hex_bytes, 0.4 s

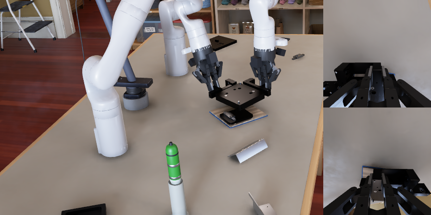R 103 767 1693, 20 94 -28, 82 -1 58, 18. L 289 767 1655, 0 100 1, 58 1 -81, 18. Camera 851, -5 44 90, 99 12 0

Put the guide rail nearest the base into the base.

6C96BE87A89F8009C9FF259FA1880B7FB7FA9E6FEF
